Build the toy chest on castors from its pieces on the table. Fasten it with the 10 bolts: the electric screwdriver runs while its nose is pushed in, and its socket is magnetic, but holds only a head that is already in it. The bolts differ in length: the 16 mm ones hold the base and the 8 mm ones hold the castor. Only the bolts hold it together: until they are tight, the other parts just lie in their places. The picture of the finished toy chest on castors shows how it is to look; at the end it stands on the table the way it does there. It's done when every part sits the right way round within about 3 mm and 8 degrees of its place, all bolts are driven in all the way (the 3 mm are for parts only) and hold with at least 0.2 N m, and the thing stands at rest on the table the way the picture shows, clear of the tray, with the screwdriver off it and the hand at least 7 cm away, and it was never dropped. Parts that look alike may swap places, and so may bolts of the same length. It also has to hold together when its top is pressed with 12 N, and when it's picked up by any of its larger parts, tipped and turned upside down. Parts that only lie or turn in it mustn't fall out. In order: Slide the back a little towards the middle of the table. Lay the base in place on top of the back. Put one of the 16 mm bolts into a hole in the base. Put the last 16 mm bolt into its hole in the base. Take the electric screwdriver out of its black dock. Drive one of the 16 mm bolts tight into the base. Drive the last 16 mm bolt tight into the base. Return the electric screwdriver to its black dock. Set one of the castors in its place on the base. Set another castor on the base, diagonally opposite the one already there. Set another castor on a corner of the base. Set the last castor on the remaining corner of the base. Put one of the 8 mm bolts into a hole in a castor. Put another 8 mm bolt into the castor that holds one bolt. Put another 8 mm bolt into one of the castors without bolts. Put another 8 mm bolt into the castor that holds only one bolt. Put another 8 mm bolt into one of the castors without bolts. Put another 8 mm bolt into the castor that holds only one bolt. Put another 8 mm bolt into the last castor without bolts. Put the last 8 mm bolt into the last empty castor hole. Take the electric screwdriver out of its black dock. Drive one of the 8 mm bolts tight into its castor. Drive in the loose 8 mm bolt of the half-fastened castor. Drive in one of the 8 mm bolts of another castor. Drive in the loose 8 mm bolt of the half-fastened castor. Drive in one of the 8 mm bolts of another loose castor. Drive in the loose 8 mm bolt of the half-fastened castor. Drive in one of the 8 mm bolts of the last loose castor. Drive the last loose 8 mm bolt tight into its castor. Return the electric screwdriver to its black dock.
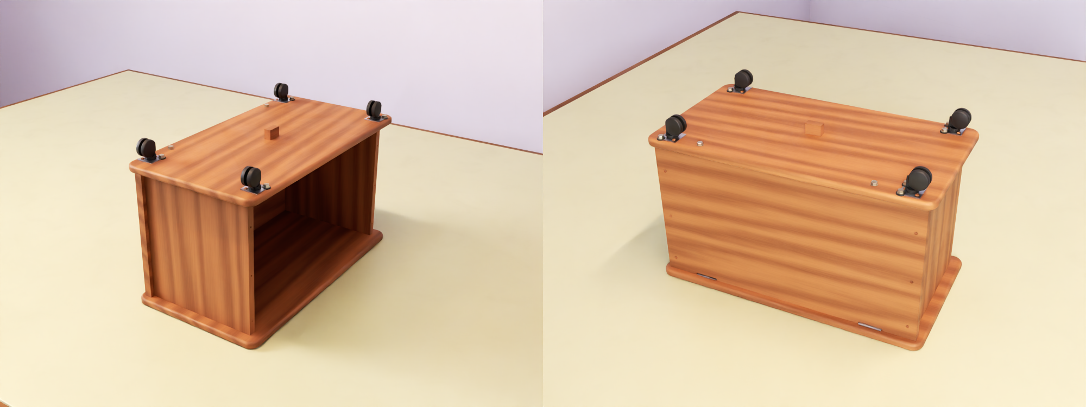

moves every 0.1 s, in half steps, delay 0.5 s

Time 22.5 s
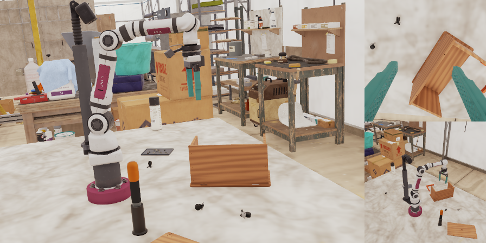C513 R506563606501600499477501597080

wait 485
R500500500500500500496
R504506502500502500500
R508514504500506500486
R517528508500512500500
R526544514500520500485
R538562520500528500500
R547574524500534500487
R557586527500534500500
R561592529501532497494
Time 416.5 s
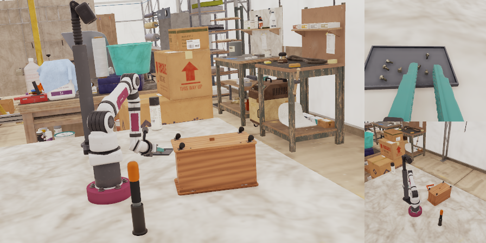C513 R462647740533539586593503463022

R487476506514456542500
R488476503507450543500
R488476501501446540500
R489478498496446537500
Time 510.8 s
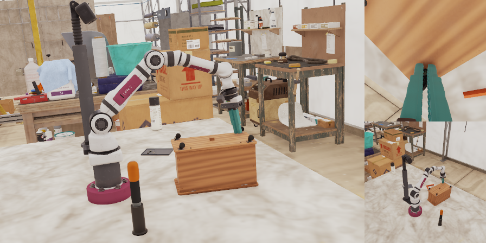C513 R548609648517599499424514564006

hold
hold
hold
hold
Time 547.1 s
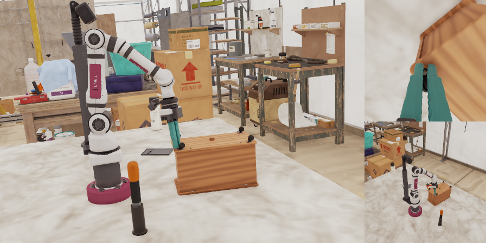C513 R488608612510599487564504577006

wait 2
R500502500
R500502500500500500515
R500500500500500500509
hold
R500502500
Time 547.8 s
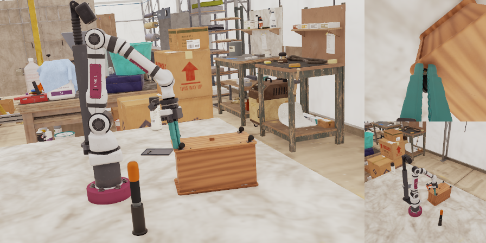C513 R488609612510599487564504577006

hold
hold
hold
hold
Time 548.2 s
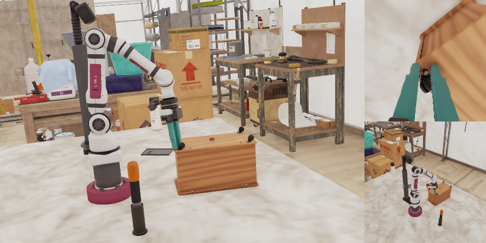C513 R488609612510599487564504577015

hold
hold
hold
hold
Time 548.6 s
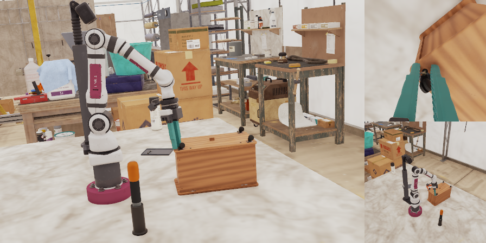C513 R488609612510599487564504577015

hold
hold
hold
hold
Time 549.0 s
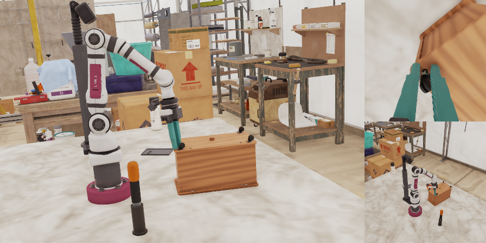C513 R488609612510599487564503577015

hold
hold
hold
hold
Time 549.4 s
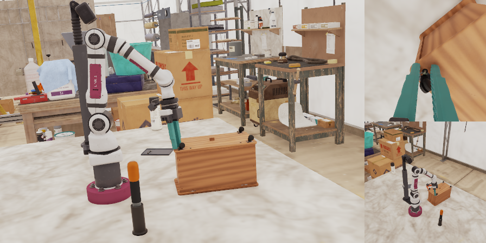C513 R488609612510599487564503577015

hold
hold
hold
hold
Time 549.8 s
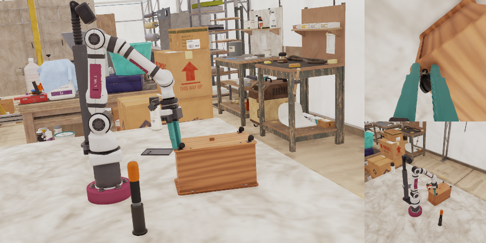C513 R488609612510599487564503577015

hold
hold
hold
hold
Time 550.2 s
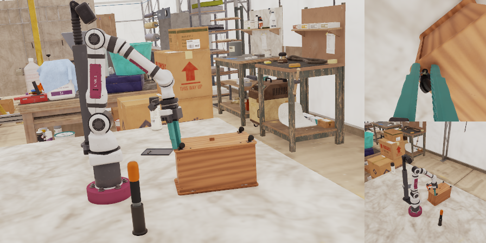C513 R488609612510599487564503577015

hold
hold
hold
hold
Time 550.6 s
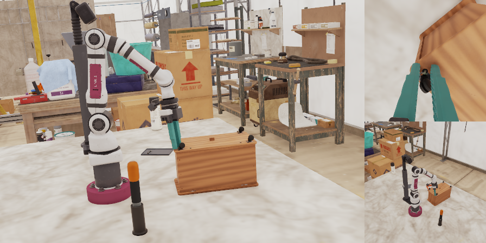C513 R488609612510599487564503577015

hold
hold
hold
hold
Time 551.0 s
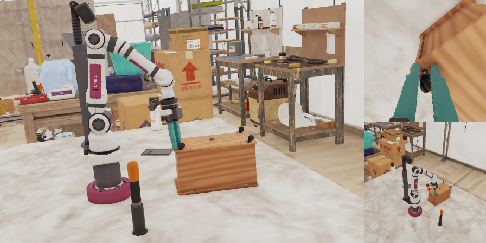C513 R488609612510599487564503577015

hold
hold
hold
hold
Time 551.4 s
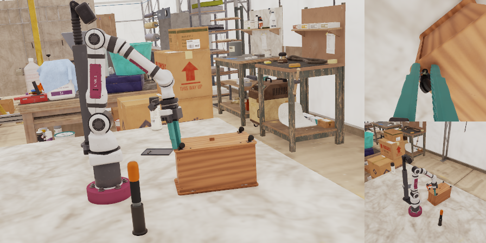C513 R488609612510599487564503577015

hold
hold
hold
hold
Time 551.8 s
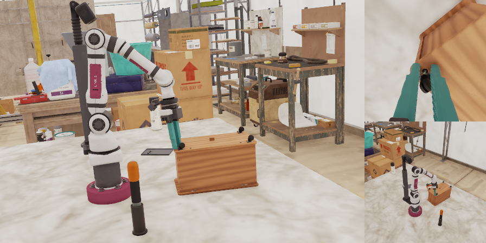C513 R488609612510599487564503577015

hold
hold
hold
hold
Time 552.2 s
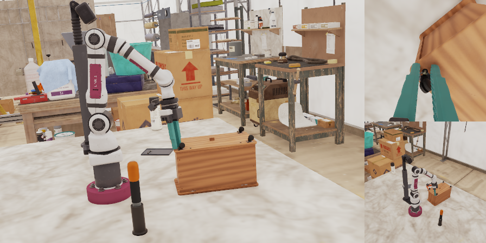C513 R488609612510599487564503577015

hold
hold
hold
hold
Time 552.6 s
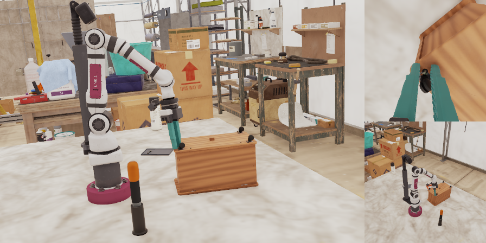C513 R488609612510599487564503577015

hold
hold
hold
hold
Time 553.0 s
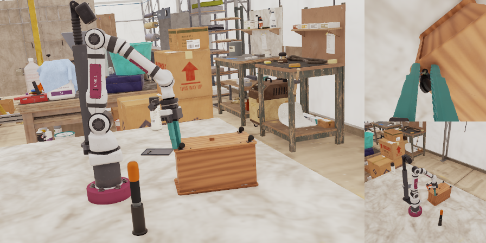C513 R488609612510599487564503577015

hold
hold
hold
hold
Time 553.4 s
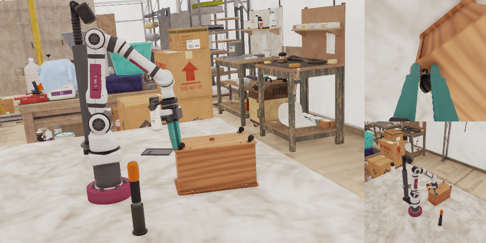C513 R488609612510599487564503577015

hold
hold
hold
hold
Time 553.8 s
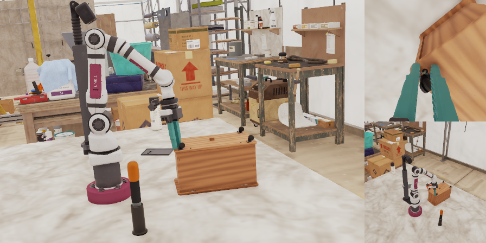C513 R488609612510599487564503577015

hold
hold
hold
hold
hold
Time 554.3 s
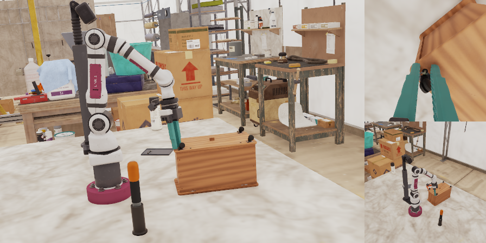C513 R488609612510599487564503577015

hold
hold
hold
hold
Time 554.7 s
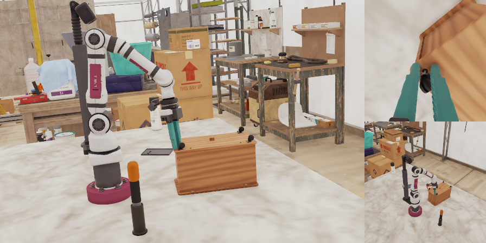C513 R488609612510599487564503577015

hold
hold
hold
hold
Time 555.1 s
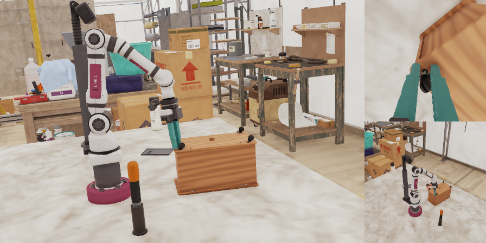C513 R488609612510599487564503577015

hold
hold
hold
hold
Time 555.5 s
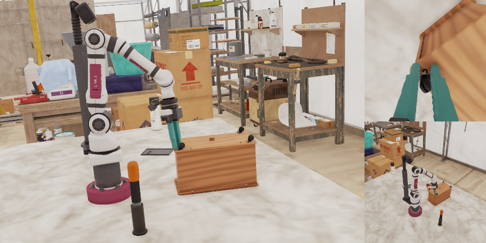C513 R488609612510599487564503577015

hold
hold
hold
hold
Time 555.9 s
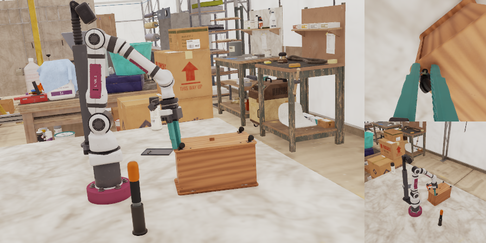C513 R488609612510599487564503577015

hold
hold
hold
hold
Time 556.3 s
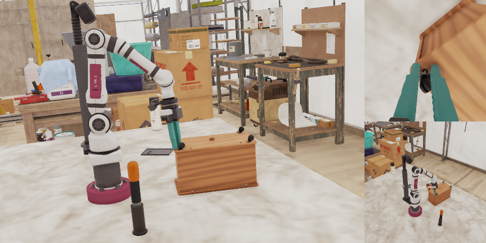C513 R488609612510599487564503577015

hold
hold
hold
hold
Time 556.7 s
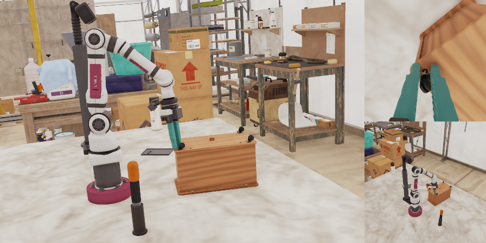C513 R488609612510599487564503577015

hold
hold
hold
hold
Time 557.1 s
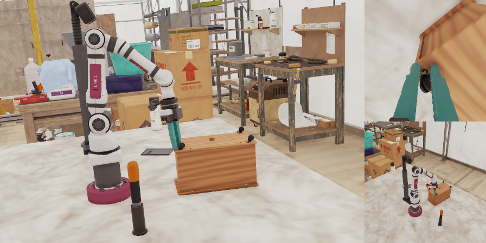C513 R488609612510599487564503577015

hold
hold
hold
hold
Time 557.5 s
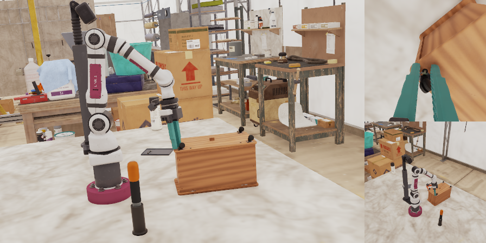C513 R488609612510599487564503577015

hold
hold
hold
hold
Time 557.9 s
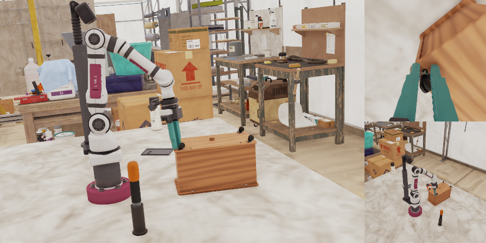C513 R488609612510599487564503577015

hold
hold
hold
R500500500
